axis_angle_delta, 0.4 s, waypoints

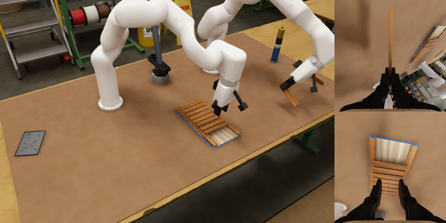R 518 4 142, -13 -1 -99, 18 -98 -2, 36. L 531 391 131, -35 -51 -79, 20 -86 47, 5. Camera 1213 -668 900, -67 39 -64, 51 86 -1

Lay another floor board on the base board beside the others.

right position: 0.5 -0.1 1.6; rotation: 0.11 -0.05 0.99 46.2
left position: 0.8 -10.4 0.3; rotation: -0.91 0.06 -0.42 24.9; gripper: 0.0
